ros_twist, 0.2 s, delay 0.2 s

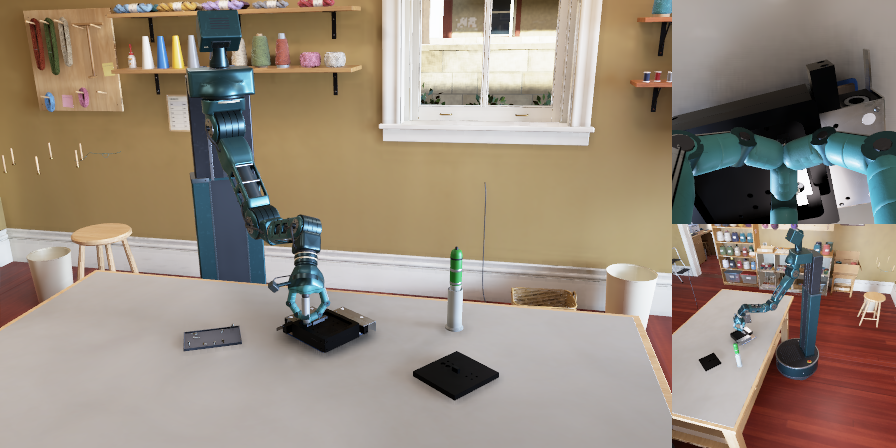R 613 129 809, 0 0 -100, -96 29 0, 0, tips 0 -9 136, 7 4 136, -7 4 136. Base. Camera 2071 -161 1548, -92 24 -30, 26 97 -3

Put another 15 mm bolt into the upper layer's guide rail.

twist: {linear: {x: 0.000, y: 0.000, z: 0.000}, angular: {x: 0.00, y: 0.00, z: 0.00}}
gripper: {position: 0.006}
thumb: {thumb_x: 0.000, thumb_y: -0.005, thumb_z: 0.005}
index: {index_x: 0.010, index_y: 0.005, index_z: 0.005}
middle: {middle_x: -0.010, middle_y: 0.010, middle_z: 0.005}
cmd_vel: {linear: {x: 0.000, y: 0.000}, angular: {z: 0.00}}
